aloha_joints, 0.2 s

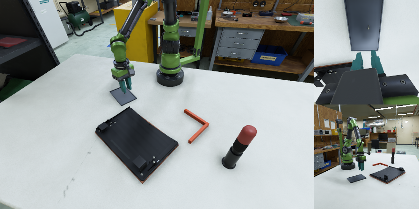R joints 40 13 -42 130 2 47 57, 60 -299 79, 1 -1 -100, -32 95 -2, 24. Camera 678 -441 542, -65 33 -69, 47 88 -2
[0.700, 0.225, -0.731, 2.271, 0.032, 0.814, 1.000, 0.25]

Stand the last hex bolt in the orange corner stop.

[0.794, 0.312, -0.747, 2.289, 0.157, 0.748, 1.006, 0.25]
